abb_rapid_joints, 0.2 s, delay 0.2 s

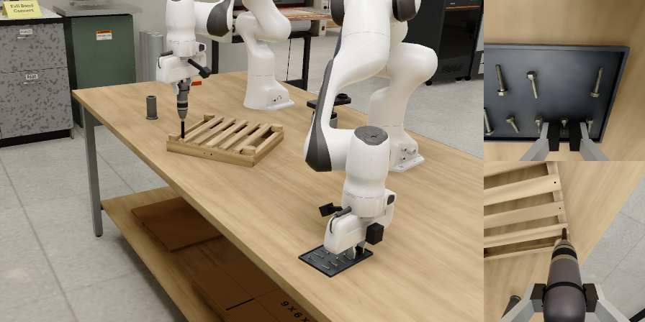R joints 17 24 18 104 -9 54 -75, 593 -2 221, -1 -1 -100, 91 41 -1, 35. L joints -24 41 -15 113 21 29 46, 518 747 16, 0 -1 -100, -98 -18 0, 9. Camera 1286 1488 658, -49 -79 -38, -86 52 3
T_ROB_R: MoveAbsJ [17.5,23.9,18.2,103.9,-9.2,54.0,-74.5], vmax, fine, tool0;
T_ROB_R: g_MoveTo 34.6;
T_ROB_L: MoveAbsJ [-24.0,40.8,-15.4,112.8,21.3,29.2,45.7], vmax, fine, tool0;
T_ROB_L: g_MoveTo 9.1;

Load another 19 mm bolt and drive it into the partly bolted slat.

T_ROB_R: MoveAbsJ [17.4,24.0,18.2,104.6,-9.2,53.0,-74.5], vmax, fine, tool0;
T_ROB_R: g_MoveTo 0.0;
T_ROB_L: g_MoveTo 9.5;
